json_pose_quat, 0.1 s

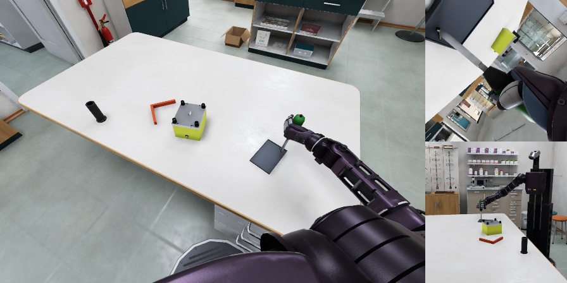R 455 -445 904, 90 -41 -13, 40 91 -10, 0, tips 13 34 101, 17 37 104, 4 32 102, -10 38 102, -24 41 91. Base. Head -18 54. Camera 120 -27 1396, 56 -18 -81, -31 -95 0
{"arm": {"position": [0.455, -0.445, 0.904], "rotation": [0.638, 0.122, 0.740, -0.173], "gripper": 0.000, "thumb": [0.013, 0.034, 0.101], "index": [0.017, 0.037, 0.104], "middle": [0.004, 0.032, 0.102], "ring": [-0.010, 0.038, 0.102], "little": [-0.024, 0.041, 0.091]}, "base": [0.000, 0.000, 0.000], "head": [-0.316, 0.941]}

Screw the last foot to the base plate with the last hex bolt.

{"arm": {"position": [0.451, -0.443, 0.912], "rotation": [0.637, 0.123, 0.741, -0.172], "thumb": [0.018, 0.065, 0.084], "index": [0.014, 0.009, 0.082], "middle": [0.005, 0.025, 0.097], "ring": [-0.010, 0.039, 0.102], "little": [-0.026, 0.038, 0.090]}}
